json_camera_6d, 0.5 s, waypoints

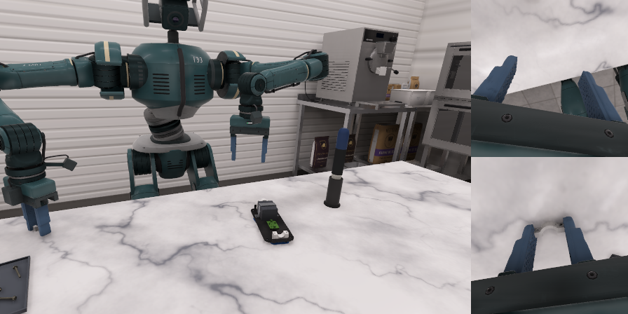R -453 161 615, -4 95 30, 90 16 -40, 34. L 39 0 794, -3 95 31, -99 -6 9, 76. Base. Camera 373, 4 -95 -31
{"right": {"position": [-0.453, 0.161, 0.615], "rotation": [0.428, -0.259, 0.866, 0.903, 0.162, -0.398], "gripper": 0.034}, "left": {"position": [0.039, 0.000, 0.794], "rotation": [-0.107, 0.304, -0.947, -0.994, -0.063, 0.092], "gripper": 0.076}, "base": [0.000, 0.000, 0.000]}

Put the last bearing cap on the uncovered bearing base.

{"right": {"position": [-0.426, 0.117, 0.611], "rotation": [0.516, -0.274, 0.812, 0.857, 0.152, -0.493], "gripper": 0.000}, "left": {"position": [0.033, -0.002, 0.789], "rotation": [-0.097, 0.296, -0.950, -0.992, -0.101, 0.070], "gripper": 0.076}, "base": [0.000, 0.000, 0.000]}
